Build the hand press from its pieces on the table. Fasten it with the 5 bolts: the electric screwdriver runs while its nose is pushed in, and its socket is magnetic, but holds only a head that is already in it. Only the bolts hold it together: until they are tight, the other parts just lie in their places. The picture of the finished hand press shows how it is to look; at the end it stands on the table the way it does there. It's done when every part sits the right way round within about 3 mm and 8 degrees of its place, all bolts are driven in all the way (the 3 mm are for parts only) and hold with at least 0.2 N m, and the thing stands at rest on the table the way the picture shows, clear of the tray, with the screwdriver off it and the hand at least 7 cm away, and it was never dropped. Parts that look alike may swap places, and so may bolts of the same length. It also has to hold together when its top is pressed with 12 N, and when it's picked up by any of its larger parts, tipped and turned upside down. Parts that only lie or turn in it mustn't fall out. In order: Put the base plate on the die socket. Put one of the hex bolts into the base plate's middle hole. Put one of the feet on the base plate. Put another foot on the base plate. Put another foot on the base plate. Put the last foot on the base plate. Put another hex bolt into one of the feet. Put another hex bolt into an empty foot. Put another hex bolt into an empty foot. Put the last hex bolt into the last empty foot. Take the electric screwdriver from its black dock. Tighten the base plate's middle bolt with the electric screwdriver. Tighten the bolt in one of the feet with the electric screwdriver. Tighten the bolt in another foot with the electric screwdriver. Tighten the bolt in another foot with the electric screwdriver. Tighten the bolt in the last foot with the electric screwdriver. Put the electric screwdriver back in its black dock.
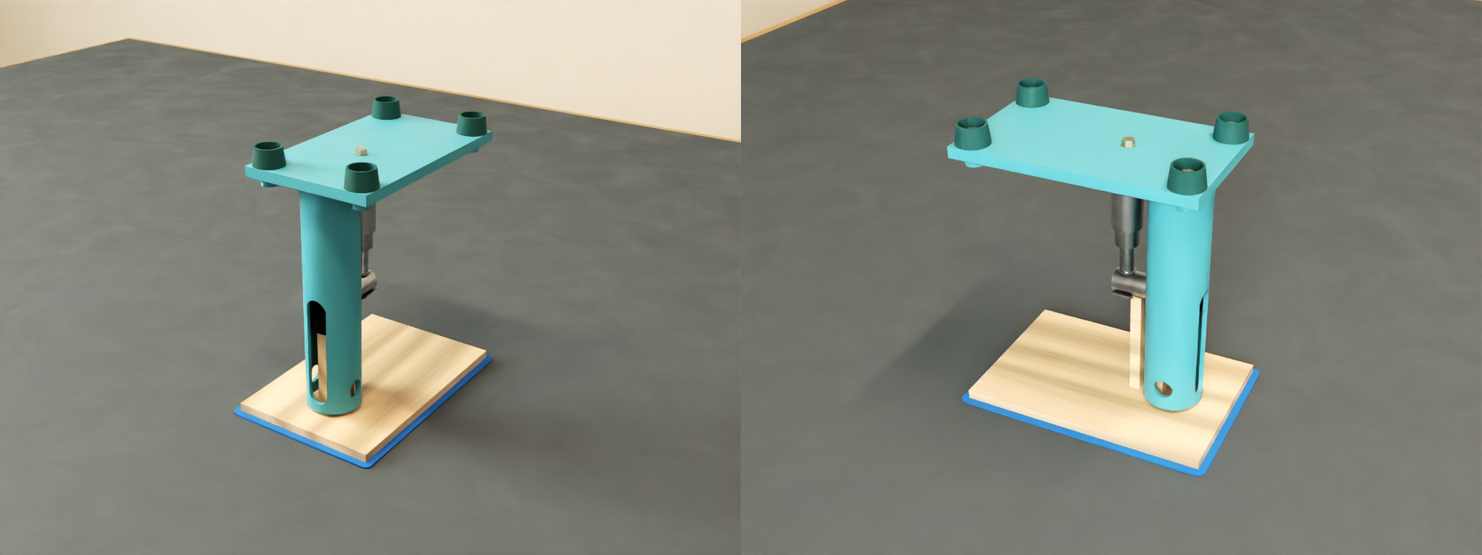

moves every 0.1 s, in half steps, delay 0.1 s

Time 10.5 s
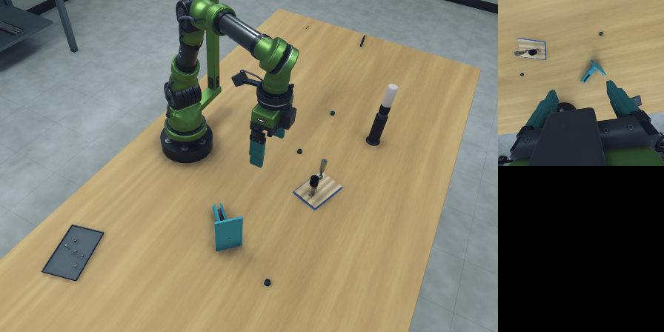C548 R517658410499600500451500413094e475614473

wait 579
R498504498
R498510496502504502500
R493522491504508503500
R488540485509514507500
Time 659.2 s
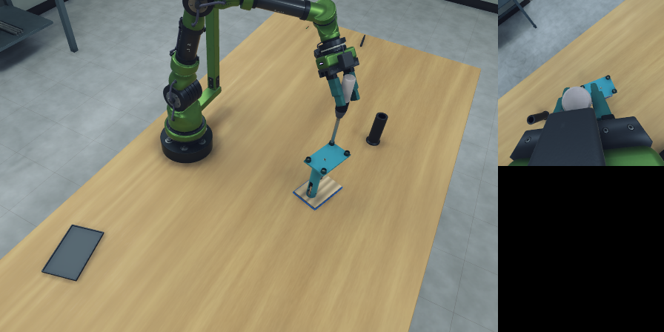C548 R573665461535576446415502448037e475611490

hold
R498508502
R496508500
hold
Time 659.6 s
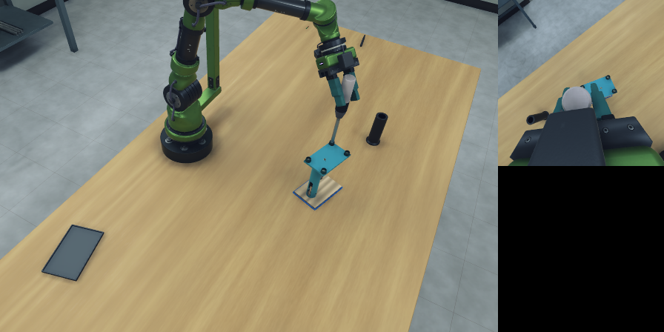C548 R572665462535576445415502448037e475611490

R498508498
R498508496
R500508496
R502506496
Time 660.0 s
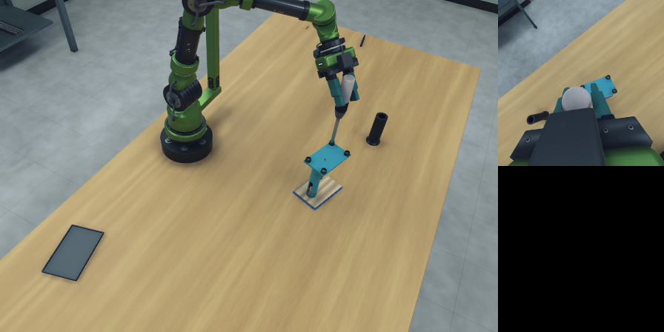C548 R572665461535576446415503448037e475611490

R504506498
R504508500
R502506504
R498506504
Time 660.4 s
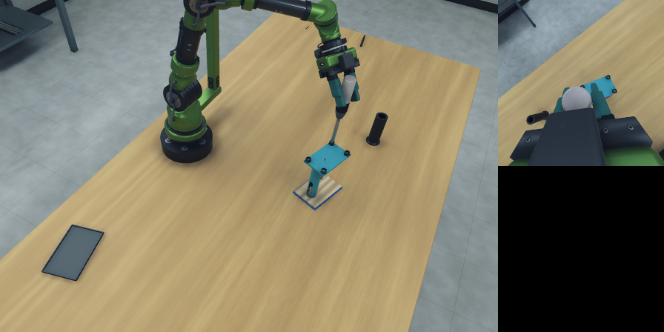C548 R573665461534577446415502448037e476611490

R497506504
R494508503
R494508499
R496506497
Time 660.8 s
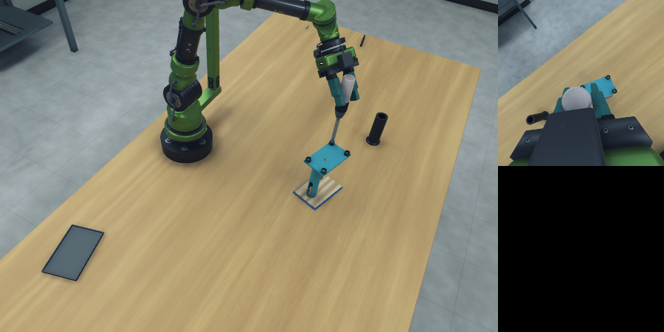C548 R572665462536576445415502448037e474611490

R498506496
R500508498
R502508500
hold
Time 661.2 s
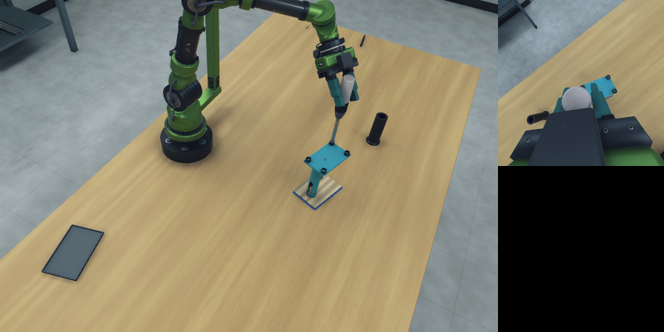C548 R572665461535576446415503448037e475611490

hold
R500508498
hold
R498508498
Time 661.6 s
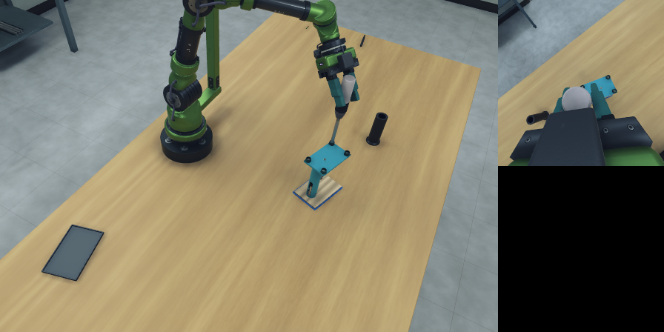C548 R573665461535576446415502448037e475611490

hold
hold
R500508498
hold
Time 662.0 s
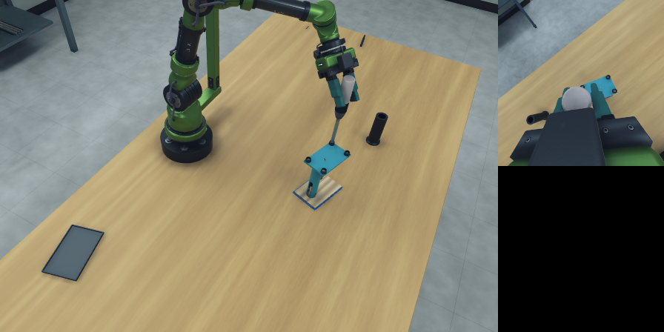C548 R572666461535576446415502448037e475611490

hold
hold
hold
hold
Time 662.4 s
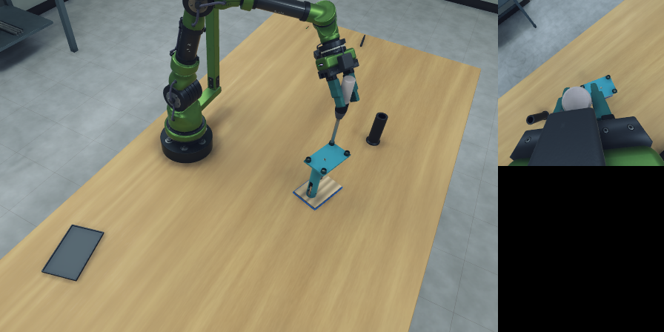C548 R572666461535577446415502448037e475611490

R500508500
hold
hold
hold
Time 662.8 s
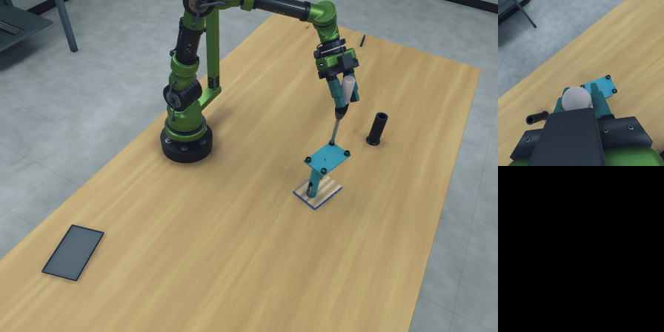C548 R573666461535576446415502448037e475611490

hold
R500508500
hold
hold
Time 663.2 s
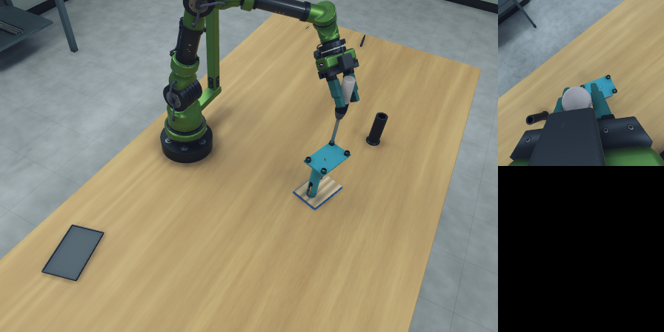C548 R573666461535576446415502448037e475611490

hold
hold
hold
R498506498
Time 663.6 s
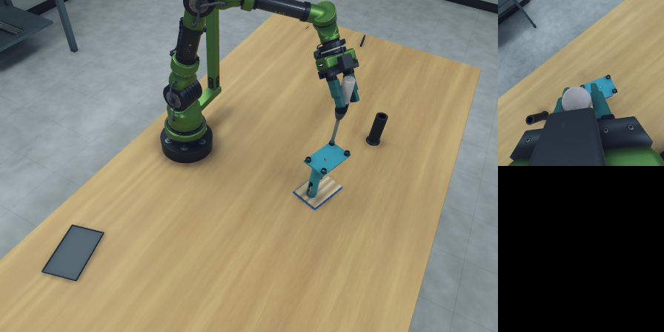C548 R573666461535576446415502448037e475611490

hold
hold
hold
R500508500
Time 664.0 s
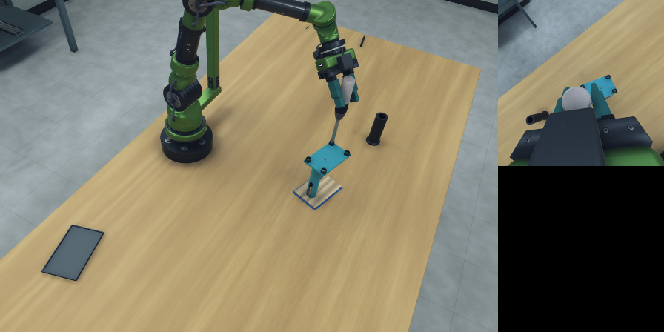C548 R572666461535576446415502448037e475611490

hold
hold
hold
R500508500
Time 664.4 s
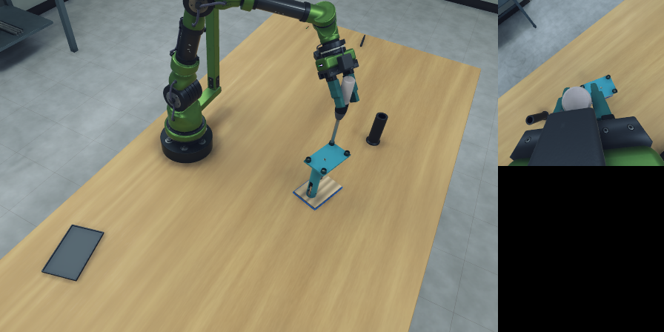C548 R573666461535576446415502448037e475611490

hold
hold
hold
R500510500
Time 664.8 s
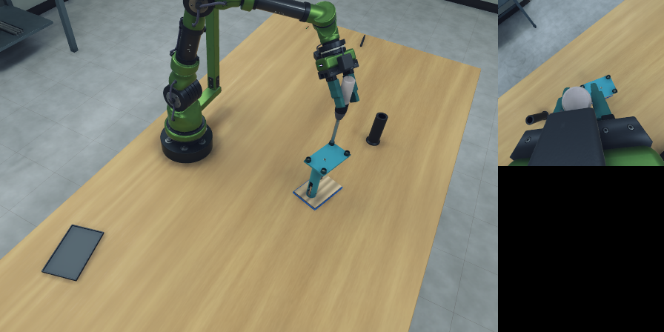C548 R573666462535576446415502448037e475611490

hold
hold
hold
R500510500
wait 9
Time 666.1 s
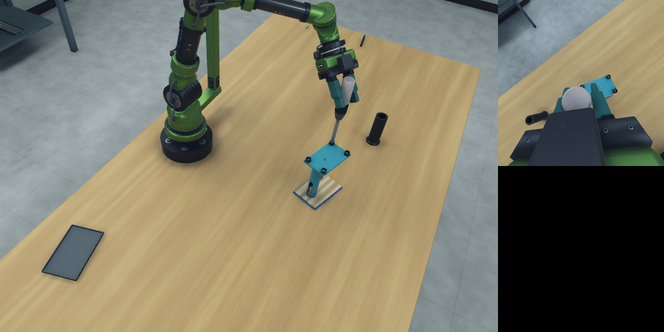C548 R573667462535576446415502448037e475611490

hold
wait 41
R500506500
R498496500
R498484500
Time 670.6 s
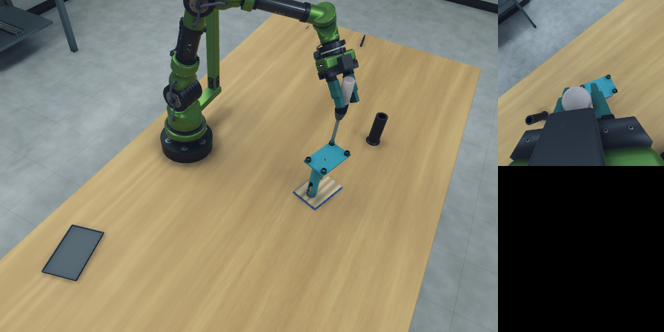C548 R573666462535576446415502448037e475611490

R498474500
R498464500
R500478500
hold
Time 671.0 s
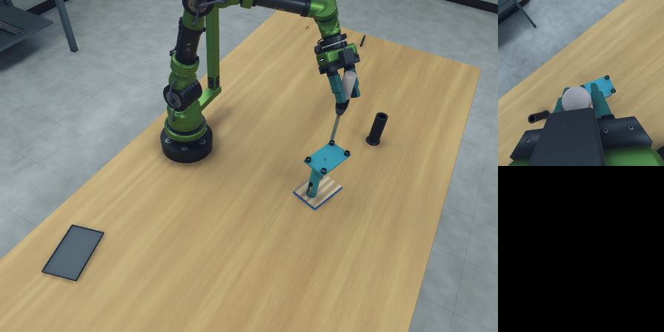C548 R572661462534577446414502448037e475611490

hold
hold
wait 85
R502494502
R506486503500498500500
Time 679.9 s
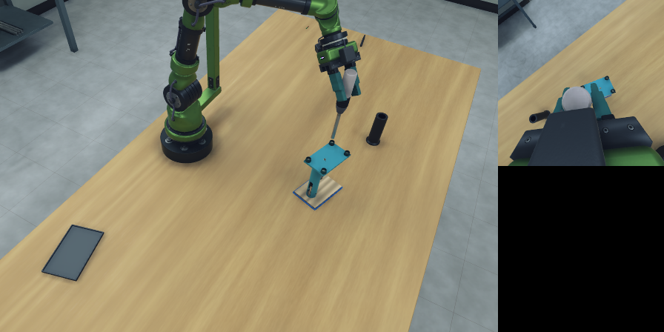C548 R572661462534577446414502448037e475611490

R520490516500494500500
R534500532500490500500
R552506546500486500500
R565508557500482498500
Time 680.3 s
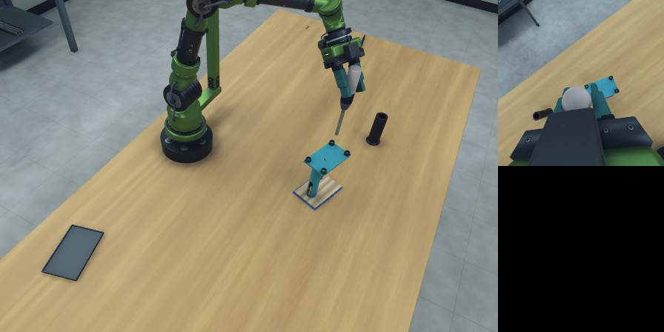C548 R578660466537577448417502444037e480613488

R572510562500478498500e558522483
R572510564500478500500
R572512564500478500500
R574512564500478498500
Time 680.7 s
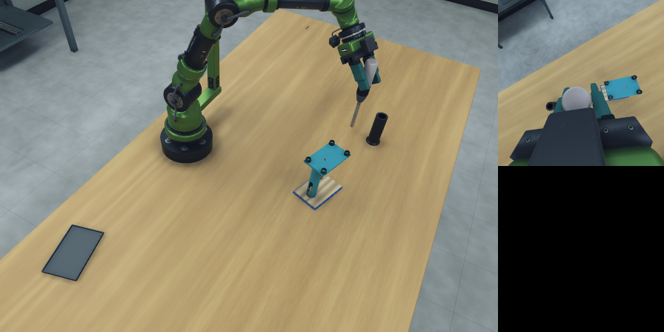C548 R593662480544577454427502432037e494618486

R576512561500478498500
R576510563500478498500
R576510563500480498500
R574512562500480498500
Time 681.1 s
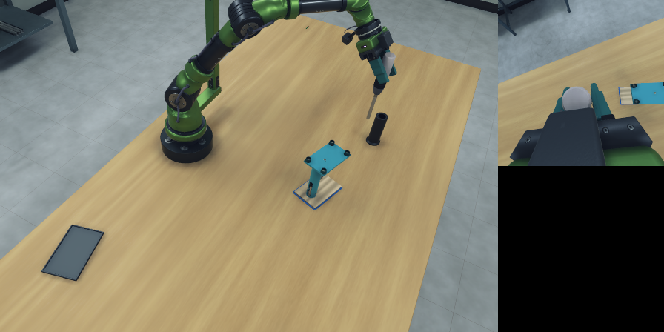C548 R610665494552577462439502421037e508627490

R565516553498480498500
R549518542498484498500
R531518526500490500500
R514516512
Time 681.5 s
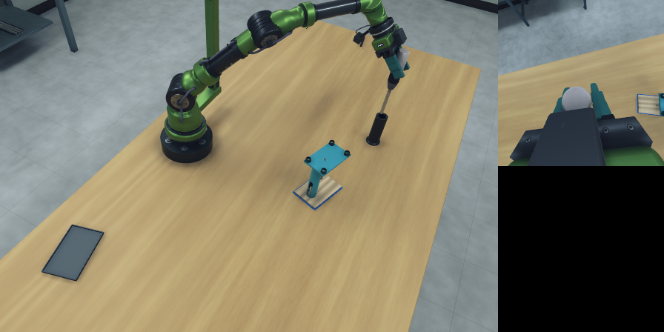C548 R622670504556576468449502414037e518636496

R502510504
hold
hold
hold
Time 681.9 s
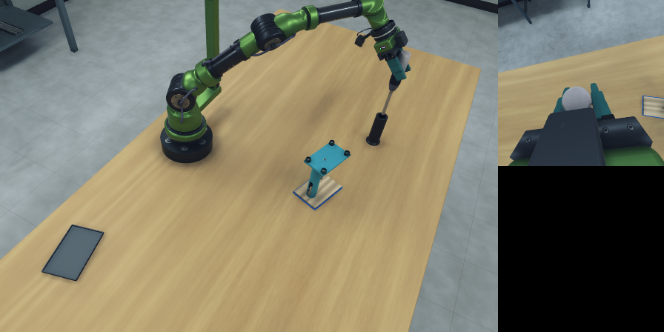C548 R623672505556576469450502414037e518636496

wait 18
R500500500
R500508500
R500520500
R500534500
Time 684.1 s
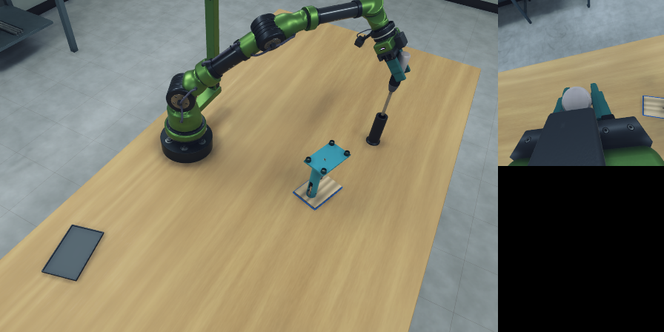C548 R623674505556576469450502414037e518636495

R498550500e502502482
R498558498
R500562498
R498562500
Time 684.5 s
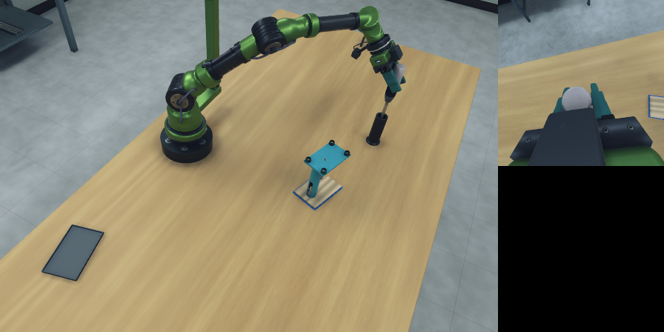C548 R623686505557576469450502414037e519637492

R496560500
R498552500
R500544500
R500532502
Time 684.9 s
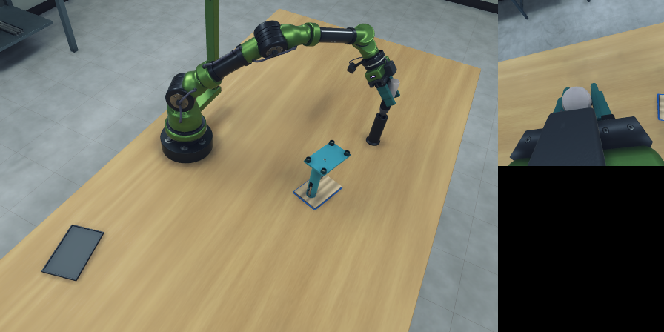C548 R623698505557576469450502414037e520639491

R500520502
R500508502
hold
hold
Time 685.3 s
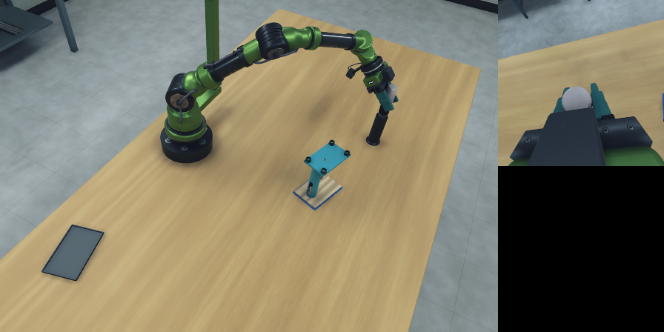C548 R623701505557576469450502414037e521640491

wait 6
R498502500500500500523
hold
hold
hold
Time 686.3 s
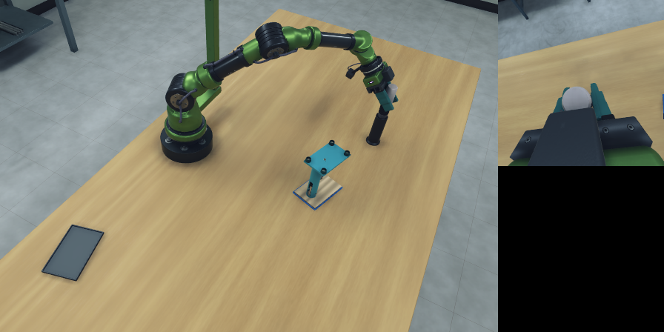C548 R623701505557576468450502414043e521640491

R500500500
hold
hold
hold
hold
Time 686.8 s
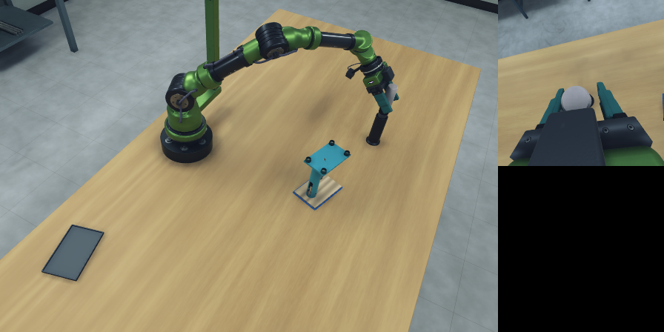C548 R623701505557576469450502414060e521640491

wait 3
R500496500
R500488500
R502474500
R502454502
R502436502
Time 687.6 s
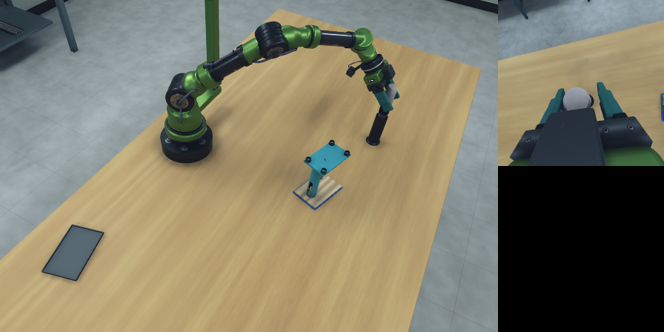C548 R623697505557576468450502414060e520639492

R502424504
R502422504
R502430502
R502444500
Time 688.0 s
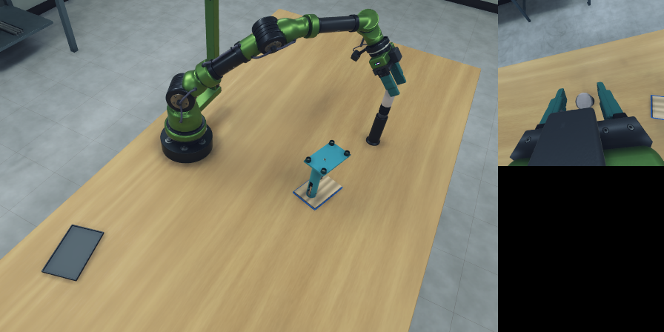C548 R623681506557576469450502414060e518637495

R500460498
R498476498
R500490498500500500500
R500498500
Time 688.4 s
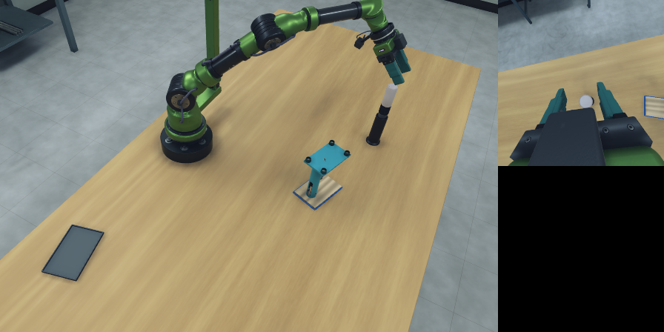C548 R623673506557576469450502414060e518636496

hold
hold
hold
hold
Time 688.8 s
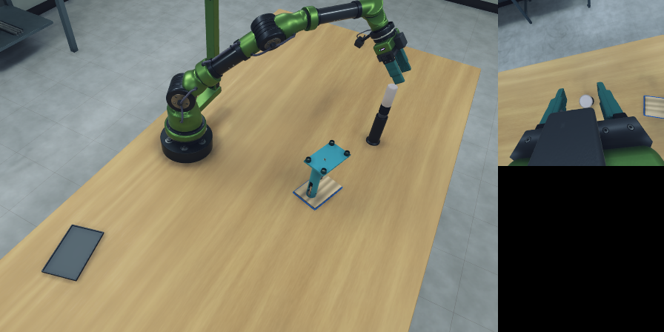C548 R623673506557576469450502414060e518636496

hold
hold
hold
hold
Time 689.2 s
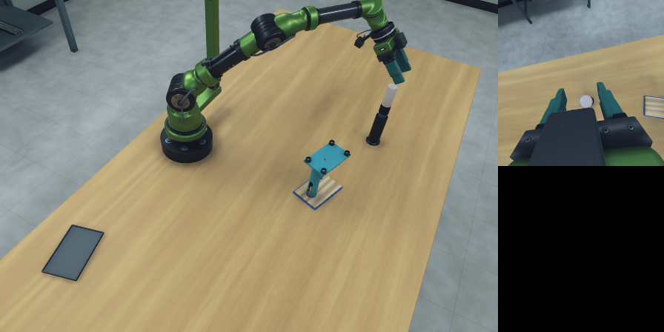C548 R623673506557576469450502414060e518636496

done
